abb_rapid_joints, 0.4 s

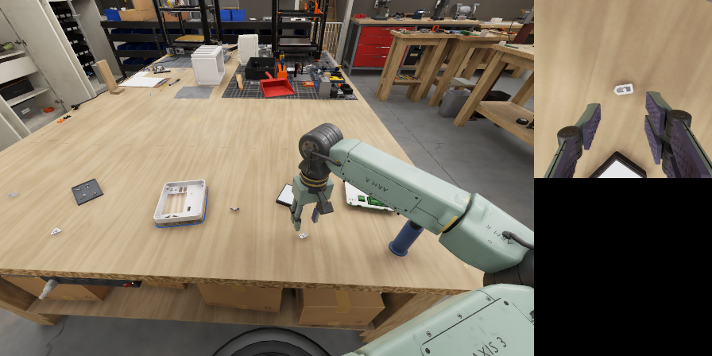R joints 74 96 -81 122 -80 94 -149, 620 -87 73, 0 1 -100, -31 95 1, 46. Torso joints 580. Base. Camera 240 4 557, 75 3 -66, 5 -100 0
MoveAbsJ [74.3,96.1,-80.6,122.0,-79.9,94.4,-149.1], vmax, fine, tool0;
g_MoveTo 46.1;
Set_torso [579.5];
Set_base [0.0,0.0,0.0];

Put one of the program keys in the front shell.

MoveAbsJ [74.3,93.8,-84.9,123.3,-83.8,92.3,-148.5], vmax, fine, tool0;
g_MoveTo 9.7;
